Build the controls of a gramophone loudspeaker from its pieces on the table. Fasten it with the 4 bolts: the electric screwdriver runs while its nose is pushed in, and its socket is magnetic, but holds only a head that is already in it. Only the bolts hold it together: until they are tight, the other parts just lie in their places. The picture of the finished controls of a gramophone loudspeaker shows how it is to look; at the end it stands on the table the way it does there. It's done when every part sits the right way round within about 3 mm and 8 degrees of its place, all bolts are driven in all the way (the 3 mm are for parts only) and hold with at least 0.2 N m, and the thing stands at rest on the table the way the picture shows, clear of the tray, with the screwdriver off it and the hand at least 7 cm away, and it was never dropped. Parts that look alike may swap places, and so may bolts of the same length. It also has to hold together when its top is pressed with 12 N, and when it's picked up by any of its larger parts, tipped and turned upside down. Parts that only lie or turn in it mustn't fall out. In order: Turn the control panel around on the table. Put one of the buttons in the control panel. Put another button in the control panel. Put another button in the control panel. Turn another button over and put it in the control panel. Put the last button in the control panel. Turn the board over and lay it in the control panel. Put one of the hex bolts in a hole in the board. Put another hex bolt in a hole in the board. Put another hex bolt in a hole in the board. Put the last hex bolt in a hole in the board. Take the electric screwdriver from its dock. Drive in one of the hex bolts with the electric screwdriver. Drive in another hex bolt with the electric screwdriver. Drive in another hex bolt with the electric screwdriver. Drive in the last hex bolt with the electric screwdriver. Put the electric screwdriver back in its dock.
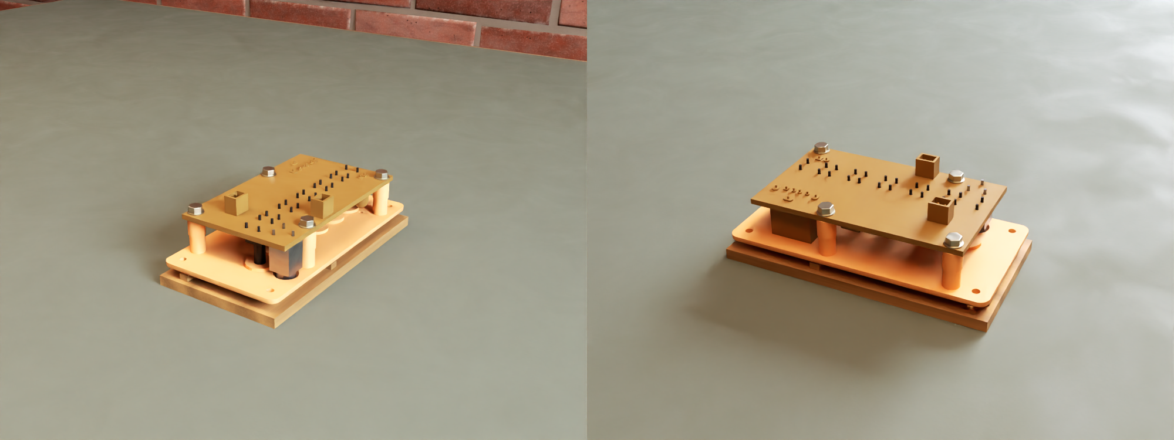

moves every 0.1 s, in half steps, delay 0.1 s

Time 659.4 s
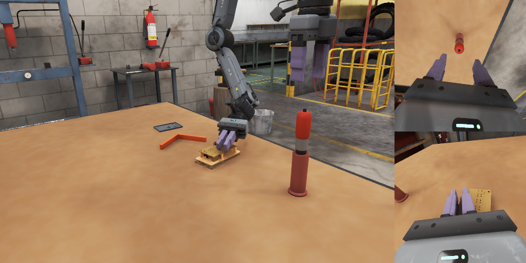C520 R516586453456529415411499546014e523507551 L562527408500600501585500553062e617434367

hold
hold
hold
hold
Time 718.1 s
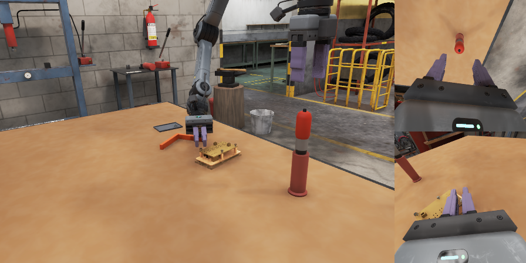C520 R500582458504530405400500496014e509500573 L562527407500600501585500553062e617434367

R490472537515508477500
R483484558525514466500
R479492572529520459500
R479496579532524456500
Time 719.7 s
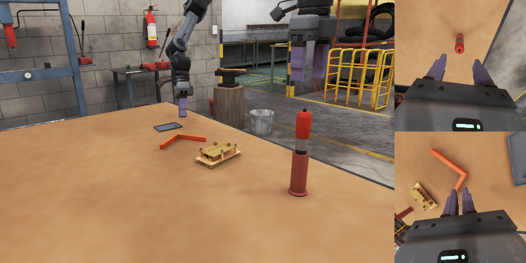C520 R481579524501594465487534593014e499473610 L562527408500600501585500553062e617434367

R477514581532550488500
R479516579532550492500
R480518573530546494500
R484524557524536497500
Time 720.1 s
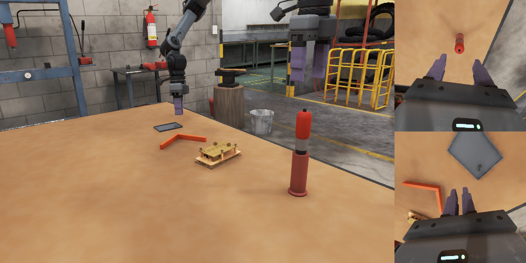C520 R476583543500599489526510596014e498473609 L562527408500600501585500553062e617434367

R489530538517524499500
R496528521509514501500
R498520506
hold
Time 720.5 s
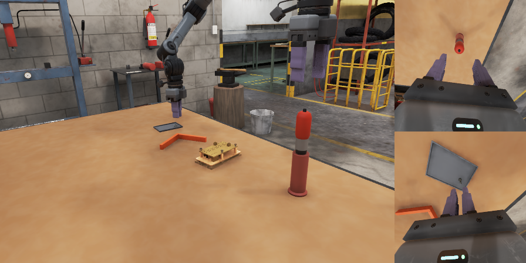C520 R474588550500600500542501591014e499475607 L562527407500600501585500553062e617434367

hold
R500500500
hold
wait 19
R497502501
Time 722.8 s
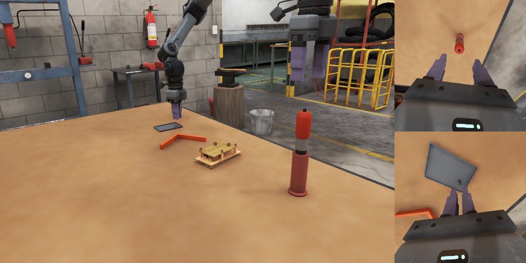C520 R474589550499600500542501591014e499476607 L562527408500600501585500553062e617434367

R492506504
R486514507501498498500
R478522512
R477524509500498500500
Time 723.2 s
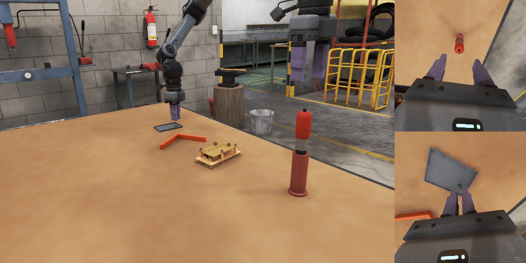C520 R470592552500600500541500591014e498477605 L562527408500600501585500553062e617434367

R480522508
R487520506500498500500
R493518503
R499516502
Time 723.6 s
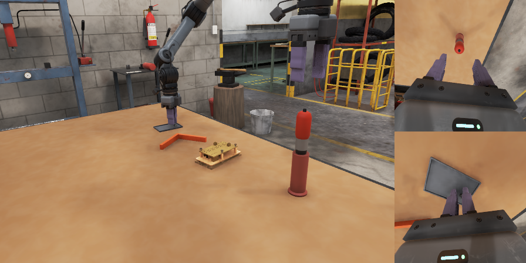C520 R467597553500600500540500592014e498479603 L562527408500600501585500553062e617434367

R502514501
R500510500
R500506500
hold
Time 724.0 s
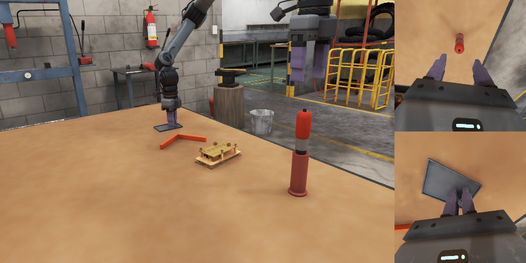C520 R467599553500600500540500592014e498480602 L562527408500600501585500553062e617434367

R500502500500500500486
hold
hold
hold
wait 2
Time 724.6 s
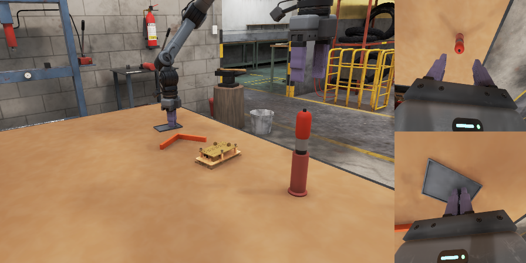C520 R467599553500600500540500592008e498480602 L562527408500600501585500553062e617434367

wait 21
R502500501
R502490501
R500474500
R501452498499498502500
R504438493496496502500
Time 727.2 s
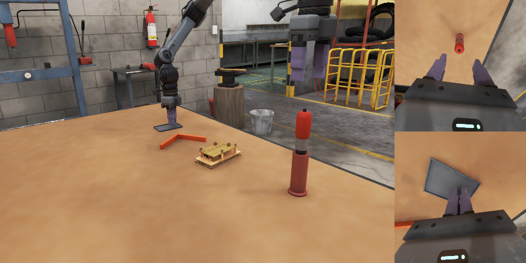C520 R468593553500600500539500592008e498477605 L562527407500600501585500553062e617434367

R513440477490488508500
R523448458484478513500
R540458440478466522500
R551466423472458532500
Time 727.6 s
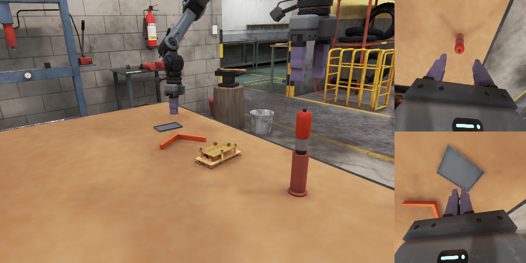C520 R473581544490599488522514596008e499469613 L561527408500600501585500553062e617434367

R556472415470454538500
R556474415472454542500
R556480412473456547500
R556486412476458551500
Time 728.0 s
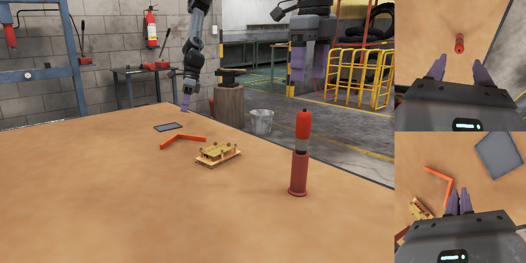C520 R486575525470587461481534592008e506470617 L561527408500600501585500553062e617434367

R555494414478460555500
R554500416481462557500
R557506418485466559500
R559510419486470560500
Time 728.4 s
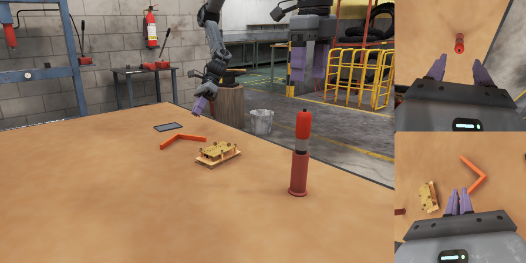C520 R498575507453564439442530576008e518486609 L562527408500600501585500553062e617434367

R559514419487474563500
R556514422490478563500
R546512437493484550500
R530508458495492533500
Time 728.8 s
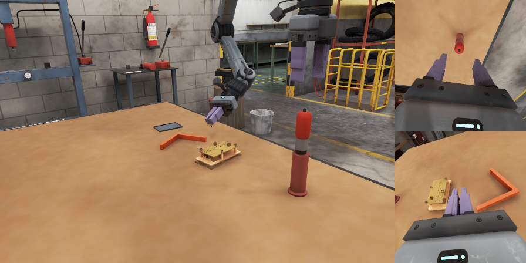C520 R510578491442535426422505563008e533501592 L562527407500600500585500553062e616434367

R513504480499496516500
R503502495499498504500
hold
hold
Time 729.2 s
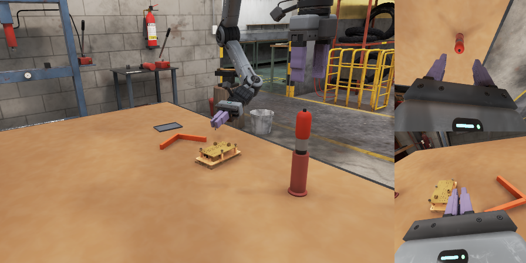C520 R512578488441529425421499561008e535503588 L562527408500600501585500553062e617434367

hold
hold
R500500500
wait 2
R502500494
R501502484
R502504468
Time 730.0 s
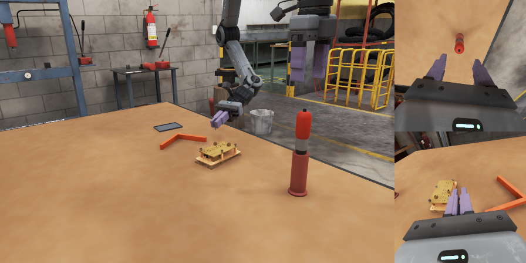C520 R512578487441530425421500561008e536504587 L562527408500600501585500553062e617434367

R503506452
R505508446
R508510445
R505512456
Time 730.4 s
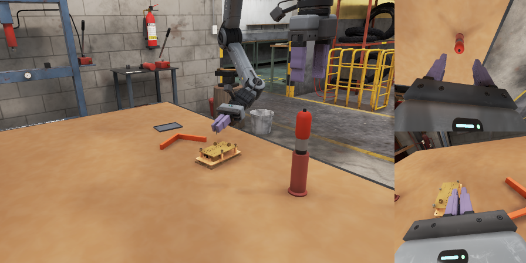C520 R513580477441529425421500561008e538507578 L562527407500600501585500553062e617434367

R503514471
R502514487
R501514496500498500500
R500514500
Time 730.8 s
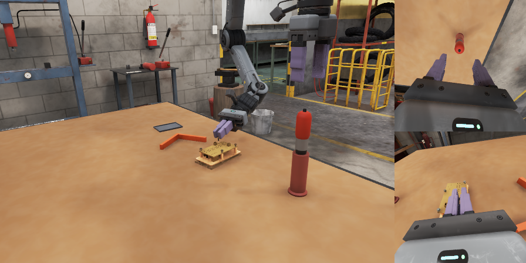C520 R514583471441529425421500561008e540508573 L562527408500600501585500553062e617434367

R500512500
R500508500
R500506500
R500506500
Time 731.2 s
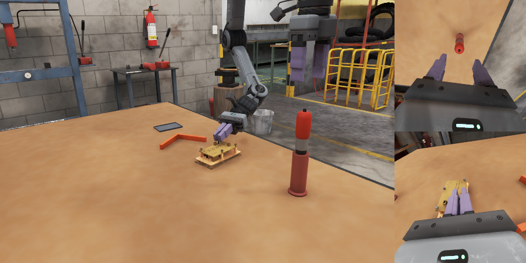C520 R513585471442529424421500561008e541509571 L562527408500600501585500553062e617434367

R500504500
hold
hold
hold
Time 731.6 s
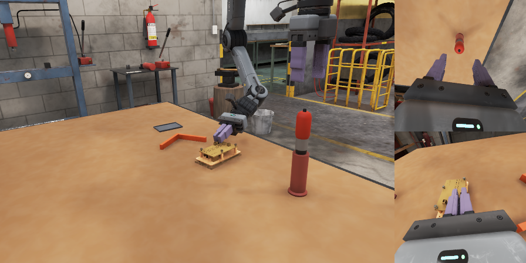C520 R513586471442529424421500561008e541509571 L562527408500600501585500553062e617434367

hold
hold
hold
R500500500500500500515
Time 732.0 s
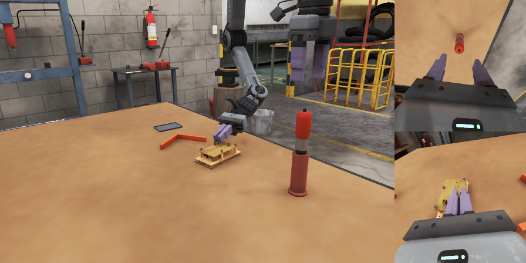C520 R513586471442529424421500561008e541509571 L562527408500600501585500553062e617434367

R500500500500500500506
hold
hold
hold
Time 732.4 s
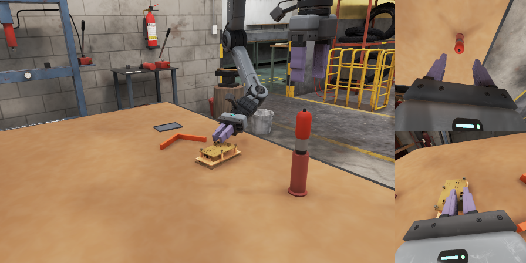C520 R513586471442529424421500561023e541509571 L562527408500600501585500553062e617434367

hold
hold
hold
hold
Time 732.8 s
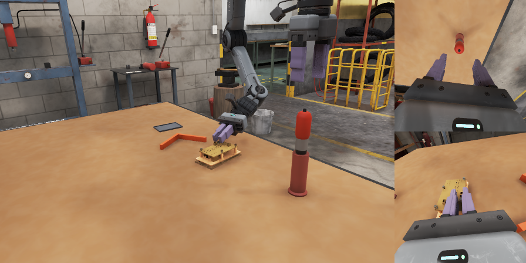C520 R513586471442529424421500561014e541509571 L562527408500600501585500553062e617434367

hold
hold
hold
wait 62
R500498500 L500506500
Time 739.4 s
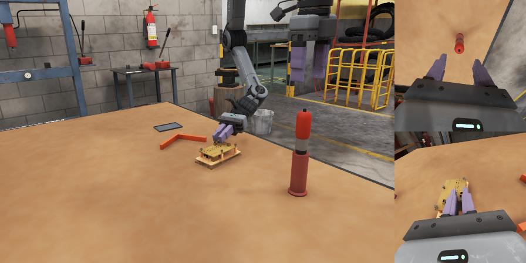C520 R513586471442529424421500561014e541509571 L562527408500600501585500553062e617434367

R500494500 L500516500
R500488500 L500534500
R502478501 L500556500
R499470502503496499486 L500560500
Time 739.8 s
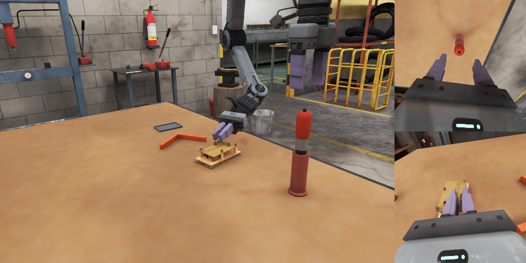C520 R513583471442529424421500561014e540508573 L562535407500600501585500553062e615437367

R496466499507490497500 L502546501
R489468498509484497500 L500526500
R487476494512474496500
R487484494513466494500
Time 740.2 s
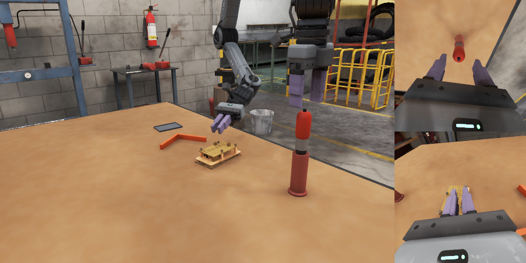C520 R512576470452537420414498550003e528504582 L562542407500600501585500553062e614440367

R484490494511462495500
R486494496509458497500
R488498497508458496500 L500500500
R486502496503458495500
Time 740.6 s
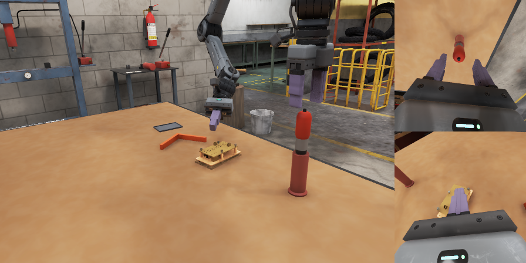C520 R509575469479544413403497522000e510496587 L562541408500600501585500553062e614440367

R486506496499458497500
R486510496495458497500
R488512497492460497500
R487510498491464499500
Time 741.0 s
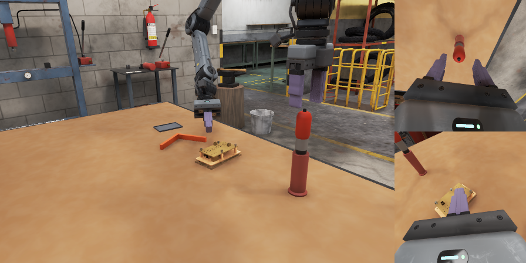C520 R506576468507541409400499491000e499491583 L562541408500600501585500553062e614440367

R491508499492474497500
R496504499497486498500
R500502500498494499500
hold
